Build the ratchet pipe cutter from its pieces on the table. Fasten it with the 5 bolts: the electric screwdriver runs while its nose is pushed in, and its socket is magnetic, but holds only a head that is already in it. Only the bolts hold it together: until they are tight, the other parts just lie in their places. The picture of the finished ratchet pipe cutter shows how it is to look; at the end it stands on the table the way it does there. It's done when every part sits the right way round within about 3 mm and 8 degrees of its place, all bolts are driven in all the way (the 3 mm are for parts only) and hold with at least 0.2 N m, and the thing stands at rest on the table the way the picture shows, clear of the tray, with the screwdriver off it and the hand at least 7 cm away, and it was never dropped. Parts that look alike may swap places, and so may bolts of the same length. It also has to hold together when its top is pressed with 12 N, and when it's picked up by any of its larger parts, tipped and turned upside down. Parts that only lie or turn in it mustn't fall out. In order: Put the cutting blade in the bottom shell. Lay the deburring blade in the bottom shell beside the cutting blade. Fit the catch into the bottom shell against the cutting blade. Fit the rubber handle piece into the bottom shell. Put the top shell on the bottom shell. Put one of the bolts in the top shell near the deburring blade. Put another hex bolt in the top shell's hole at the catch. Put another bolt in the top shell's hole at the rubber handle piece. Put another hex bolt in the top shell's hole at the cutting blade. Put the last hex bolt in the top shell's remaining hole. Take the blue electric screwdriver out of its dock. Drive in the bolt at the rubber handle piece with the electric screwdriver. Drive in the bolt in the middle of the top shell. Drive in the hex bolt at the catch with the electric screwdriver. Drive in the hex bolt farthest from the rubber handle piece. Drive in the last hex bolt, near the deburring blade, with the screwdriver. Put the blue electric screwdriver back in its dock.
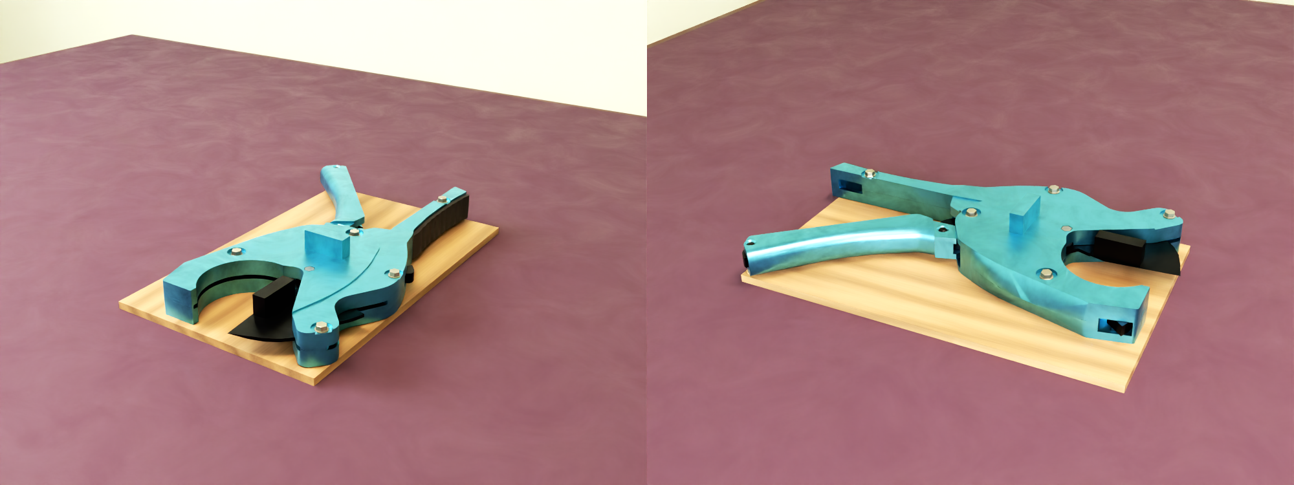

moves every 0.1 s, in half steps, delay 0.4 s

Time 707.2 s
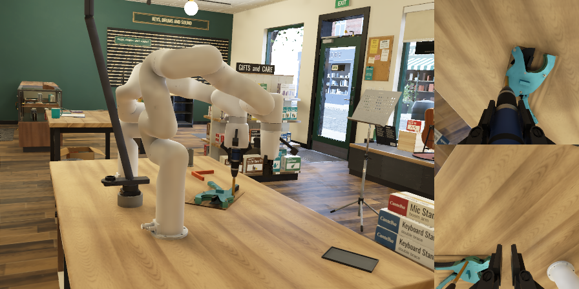C510 R552585608501600500466500406014e461492562 L525586661501600499400501509035e419514669

hold
hold
hold
hold
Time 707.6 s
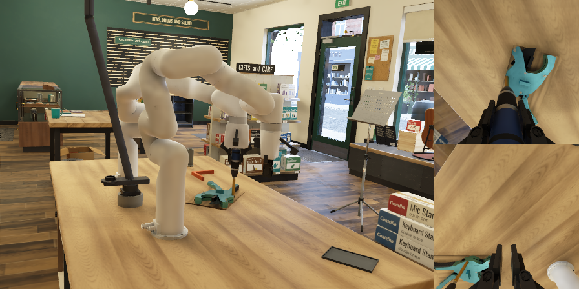C510 R552585608501600500466500406014e461492562 L525586661501600499400501509035e419514669

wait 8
Le491536464
hold
hold
hold
hold
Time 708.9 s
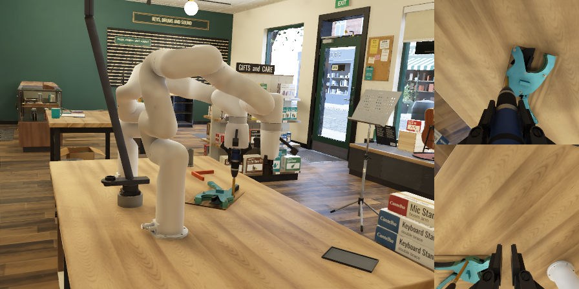C510 R552585608501600500466500406014e461492562 L525586661500600499400501509035e419514669

hold
hold
hold
hold
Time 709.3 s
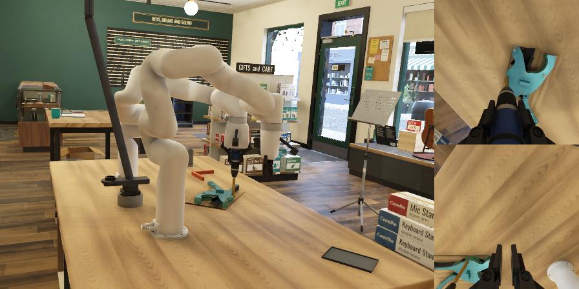C510 R552585608501600500466500406014e461492562 L525586661501600499400501509035e418518665

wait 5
L498502500
L498484502
L498466500
L498450498
L493448479
L479470447
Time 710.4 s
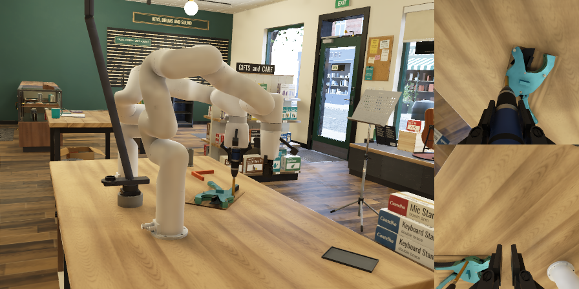C510 R552585608501600500466500406014e461492562 L525585661501600499400501509035e418517665

L471488419
L469496417502500500500
L475498432
L479498445
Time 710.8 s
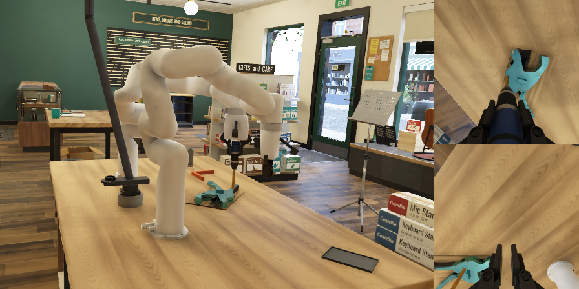C510 R552585608501600500466500406014e461492562 L523577658501600499400501509035e417515667

L488498468
hold
hold
L500498500
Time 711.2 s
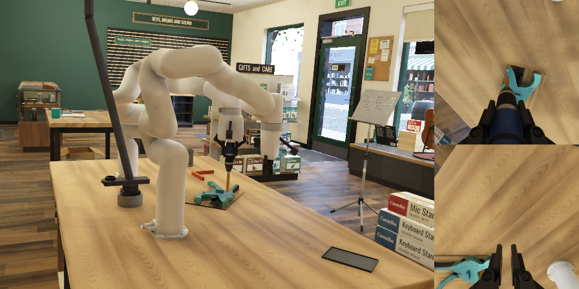C510 R552585608501600500466500406014e461492562 L517576642501600500400501509035e413517664

hold
hold
hold
L500498500502500500500
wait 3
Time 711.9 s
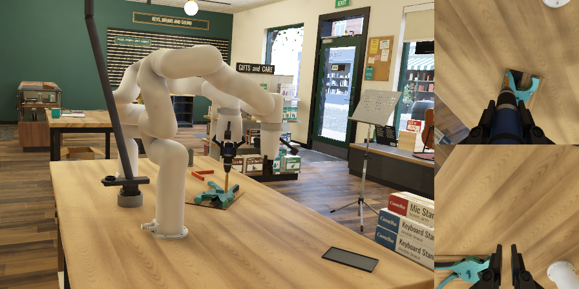C510 R552585608501600500466500406014e461492562 L516576639501600500400501509035e412518663

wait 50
L504502501
L506508501
L504512501
L500512500
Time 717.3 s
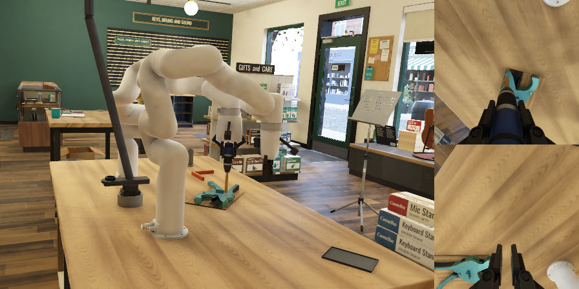C510 R552585608501600500466500406014e461492562 L516576639501600501400501509035e412518663

L500510500
L500508500
L500506500
L500508500
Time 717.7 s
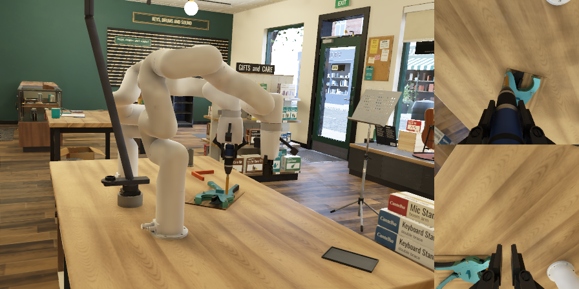C510 R552585608501600500466500406014e461492562 L517578639501600501400501509035e413518663

L500510498
L500512500
L500508500
L500506500
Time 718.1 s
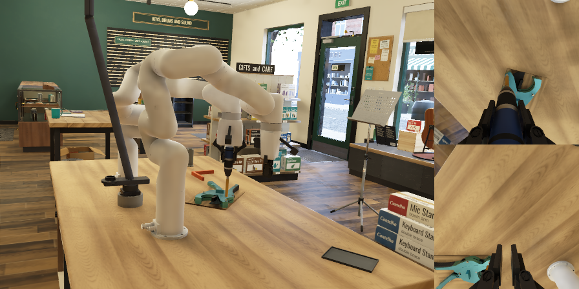C510 R552585608501600500466500406014e461492562 L517581639501600501400501509035e412519662

L500506500
L500508500
L500510502
L500508500
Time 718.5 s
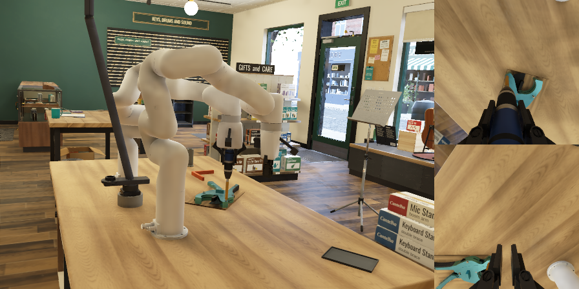C510 R552585608501600500466500406014e461492562 L517583639501600500400501509035e412520662

L500508500
L500510500
L500510500
L498510500
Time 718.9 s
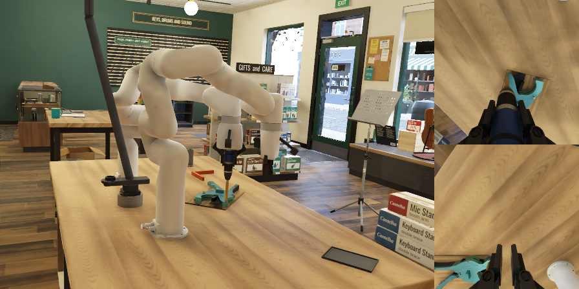C510 R552585608501600500466500406014e461492562 L517584639501600500400501509035e412520661

L498510502
L500512502
hold
hold
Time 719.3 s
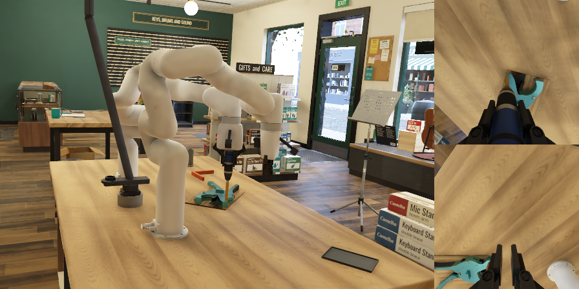C510 R552585608501600500466500406014e461492562 L517584639501600500400500509035e413520661

L500510500
L500512500
hold
hold
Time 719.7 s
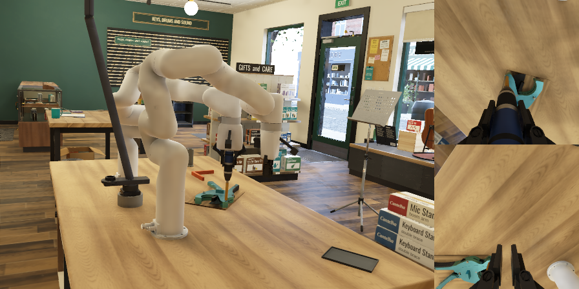C510 R552585608501600500466500406014e461492562 L517585639500600500400500509035e413520661

L500512500
hold
L500512500
hold
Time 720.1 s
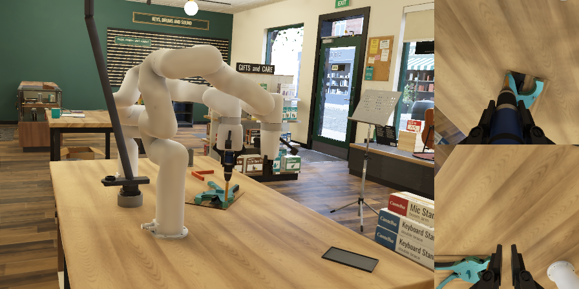C510 R552585608501600500466500406014e461492562 L517585639500600500400500509035e413520661

L500512502
hold
L500512502
hold
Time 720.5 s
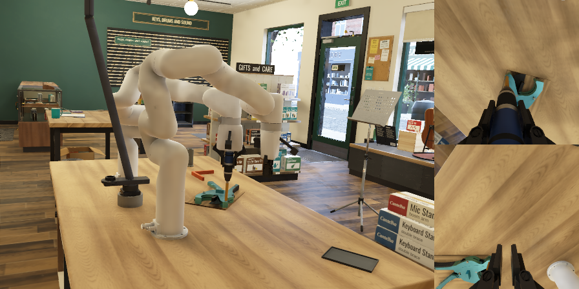C510 R552585608501600500466500406014e461492562 L517585639500600500400500509035e413520661

L500512500
hold
hold
L500512502
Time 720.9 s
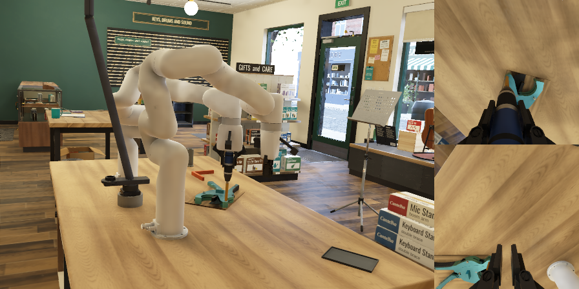C510 R552585608501600500466500406014e461492562 L517586639500600500400500509035e413520661

hold
hold
L498512500
hold
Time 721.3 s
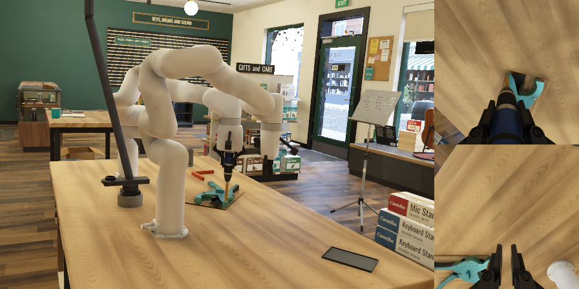C510 R552585608501600500466500406014e461492562 L517586639500600500400500509035e413521661

L500512500
L500512502
hold
hold
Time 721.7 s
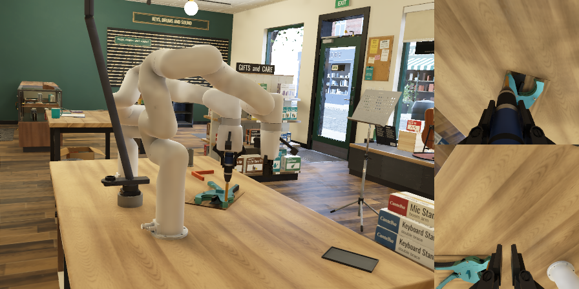C510 R552585608501600500466500406014e461492562 L517586639500600500400500509035e413520661

L500512500
hold
L500512500
hold
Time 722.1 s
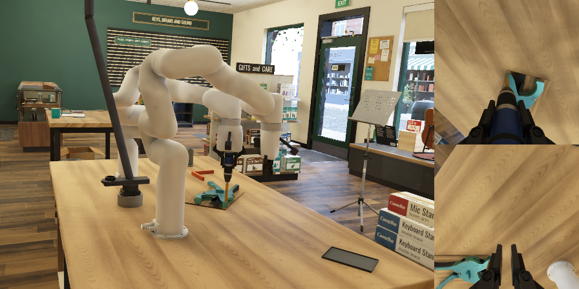C510 R552585608501600500466500406014e461492562 L517586639500600500400500509035e413521661

L500512502
hold
hold
L500514500
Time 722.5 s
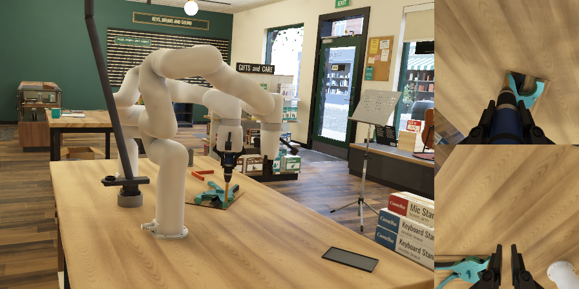C510 R552585608501600500466500406014e461492562 L517586639500600500400500509035e413521661

hold
hold
hold
L500512502
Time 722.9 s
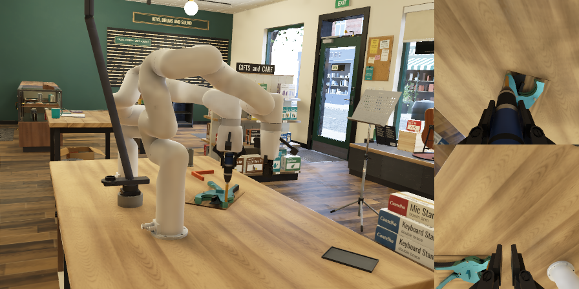C510 R552585608501600500466500406014e461492562 L517586639500600500400500509035e413521661

hold
hold
hold
hold
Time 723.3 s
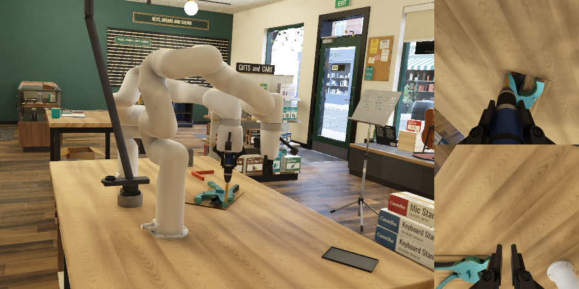C510 R552585608501600500466500406014e461492562 L517586639500600500400500509035e413521661

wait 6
Le493510491
hold
L498514500
hold
hold
hold
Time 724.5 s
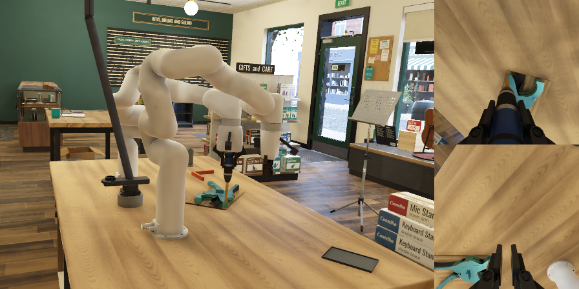C510 R552585608501600500466500406014e461492562 L517586639500600500400500509035e413521660

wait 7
L500510502
L500494502
L500474502
L498458502
L493444507
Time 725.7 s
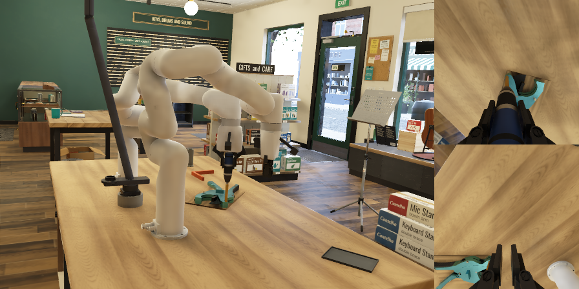C510 R552585608501600500466500406014e461492562 L517586639501600500400500509035e412522660

L474456527
L451478548
L439490562
L434494566
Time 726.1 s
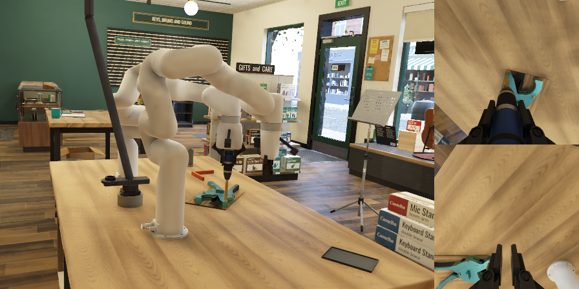C510 R552585608501600500466500406014e461492562 L517582639501600501400501509035e412520661

L437500564500500502500
L444500557
L458500543
L470498528
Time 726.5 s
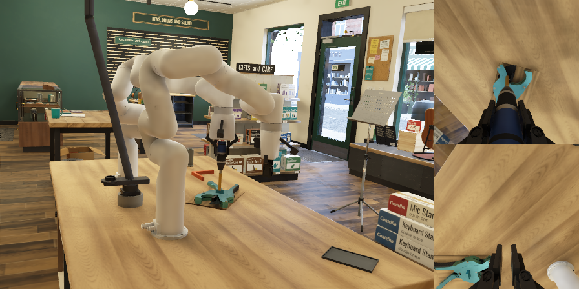C510 R552585608501600500466500406014e461492562 L508576648502600500400502509035e402514665

L486496514
hold
hold
L500498500
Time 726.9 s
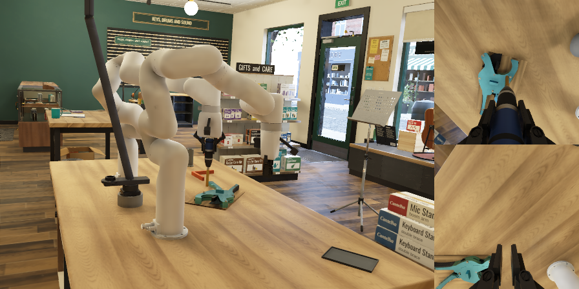C510 R552585608501600500466500406014e461492562 L495576661501600499400501509035e388511669

hold
hold
hold
hold
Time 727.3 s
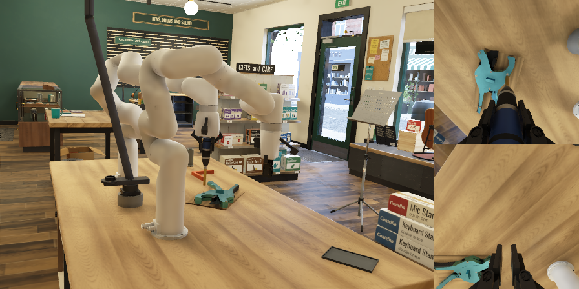C510 R552585608501600500466500406014e461492562 L494576662501600500400501509035e387511669

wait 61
L498504500498500498500
L496510501
L498512502
L500510500
L498512500
L500510500
L500510498
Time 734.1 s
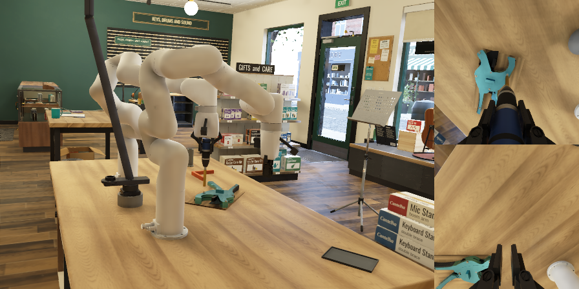C510 R552585608501600500466500406014e461492562 L493578663502600499400502509035e386512669

L500510500
L500512502
L500510500
L500510500
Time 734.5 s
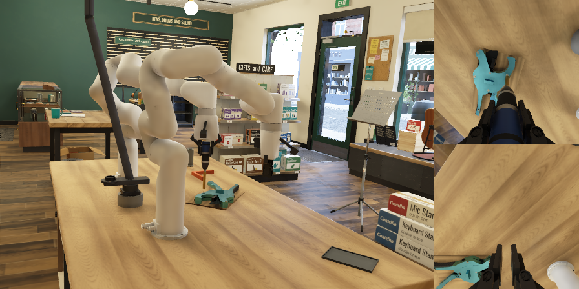C510 R552585608501600500466500406014e461492562 L493581662502600499400502509035e386512669

L500510500
L498514500
L498512500
hold
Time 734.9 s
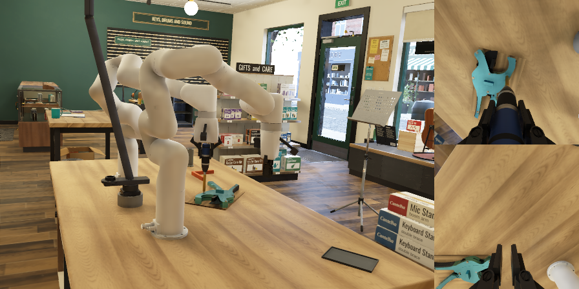C510 R552585608501600500466500406014e461492562 L493583662502600499400502509035e386512668

hold
L498510500
L498512502500500500500
L498508500
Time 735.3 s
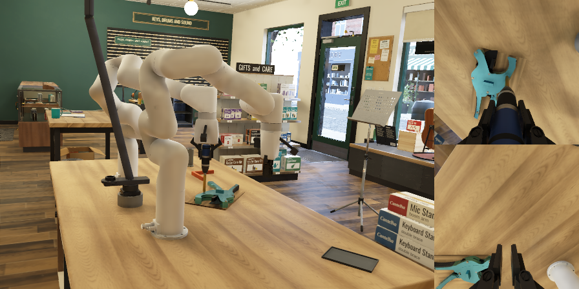C510 R552585608501600500466500406014e461492562 L494584662502600499400502509035e386512668

L498508500
L498510500
hold
L498510500
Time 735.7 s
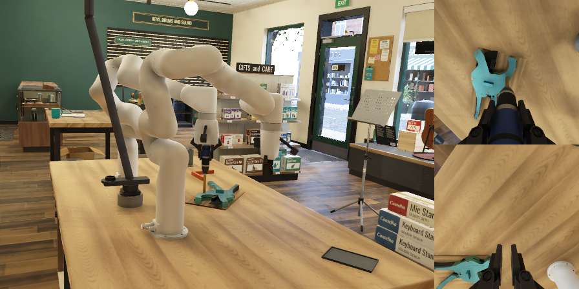C510 R552585608501600500466500406014e461492562 L494584662502600499400502509035e386512668

hold
L498510500
L498510500
hold
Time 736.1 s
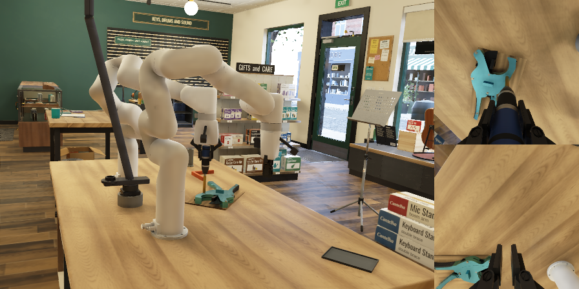C510 R552585608501600500466500406014e461492562 L493585662502600499400502509035e386512668

L498510500
hold
L498510500
hold
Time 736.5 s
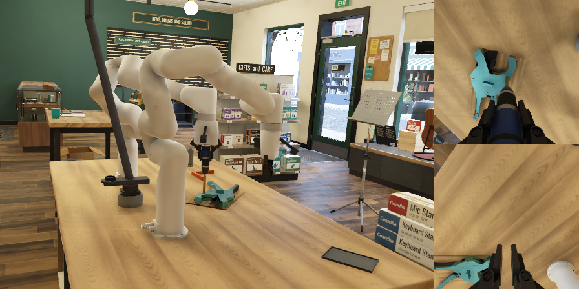C510 R552585608501600500466500406014e461492562 L493585662502600499400502509035e386512668

L498510500
hold
L498512502
hold
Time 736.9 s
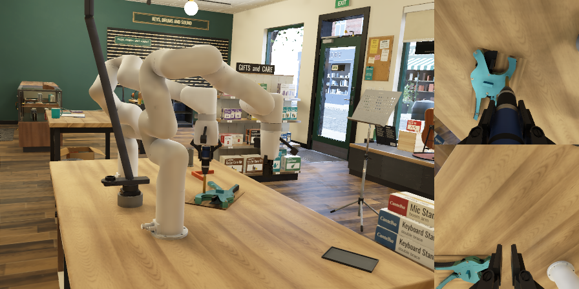C510 R552585608501600500466500406014e461492562 L493585662502600499400502509035e386512668

hold
hold
L498510500
hold
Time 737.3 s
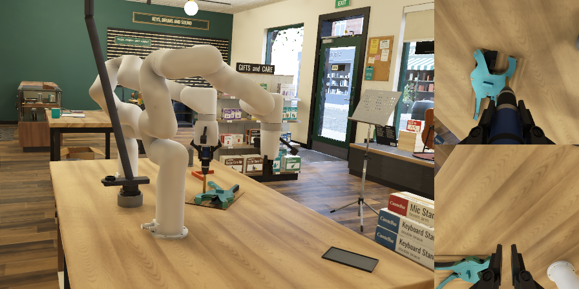C510 R552585608501600500466500406014e461492562 L493586662502600499400502509035e386513668

hold
L498510500
hold
L498512500
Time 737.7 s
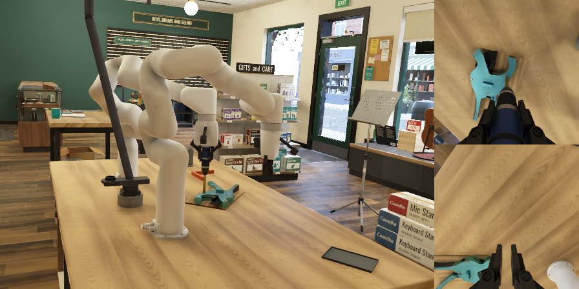C510 R552585608501600500466500406014e461492562 L493586662502600499400502509035e386512668

hold
hold
hold
hold
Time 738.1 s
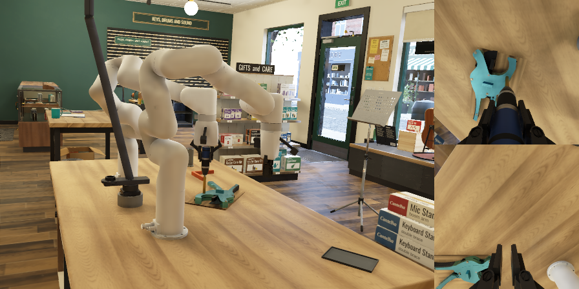C510 R552585608501600500466500406014e461492562 L493586662502600499400502509035e386513668

hold
L498510500
L498512502
hold
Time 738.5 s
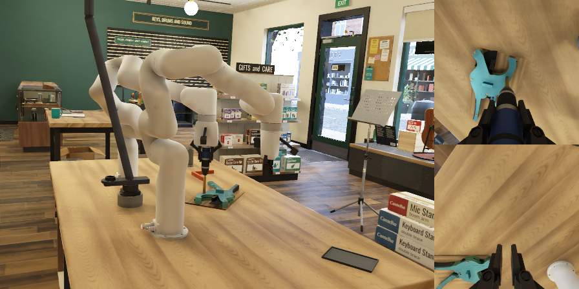C510 R552585608501600500466500406014e461492562 L493586662502600499400502509035e386513668

hold
L498510500
hold
hold
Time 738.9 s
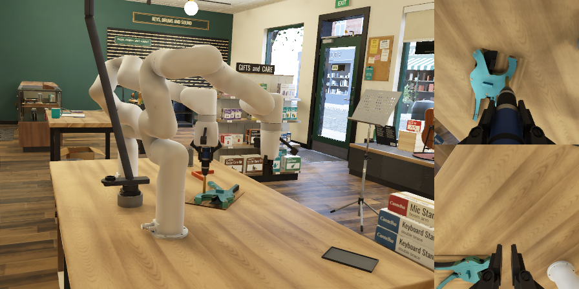C510 R552585608501600500466500406014e461492562 L493586662502600499400502509035e386513668

hold
L498512502
hold
hold
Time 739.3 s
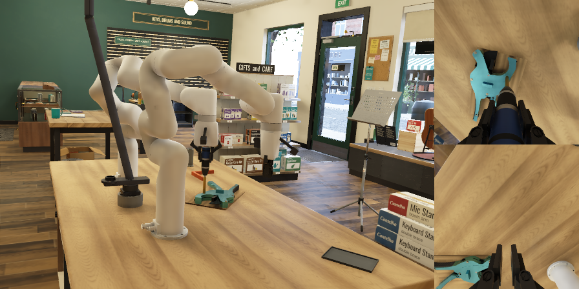C510 R552585608501600500466500406014e461492562 L493586662502600499400502509035e386513668

hold
L498512500
hold
hold
